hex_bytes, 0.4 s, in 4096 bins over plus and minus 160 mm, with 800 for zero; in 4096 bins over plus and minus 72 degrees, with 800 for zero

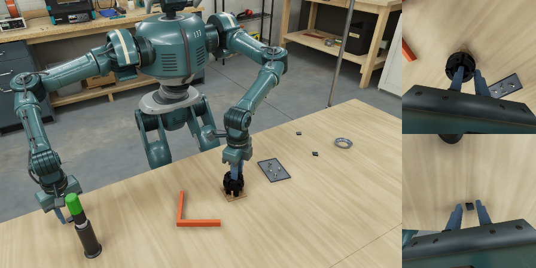R -437 689 605, 0 100 0, -72 0 -70, 32. L 87 647 725, 1 100 1, 55 -1 84, 25. Base. Camera 721, -3 56 83, 100 5 0

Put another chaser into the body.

800800800800800800B66802822755800800800C83800800800
